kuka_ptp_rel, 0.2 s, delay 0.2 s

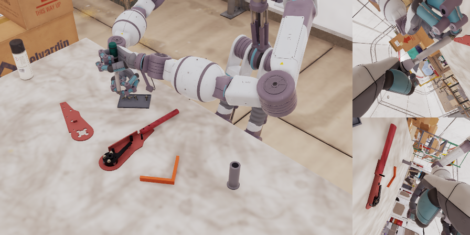R joints 10 53 -19 112 -53 31 18, 593 -204 953, 90 38 -21, -37 93 5, 0, tips 25 49 133, 27 68 135, 9 55 79. L joints 77 28 -90 108 -49 -17 26, 660 -235 1121, 88 -48 3, 48 87 -5, 0, tips 47 -77 128, 30 -52 80, 7 -50 80. Torso joints 547. Base. Camera 1337 900 1970, -52 -54 -66, -70 71 -3

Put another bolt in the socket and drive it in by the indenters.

L: PTP_REL {A1 -0.74, A2 0.02, A3 0.63, A4 -0.10, A5 -0.93, A6 0.28, A7 0.05}
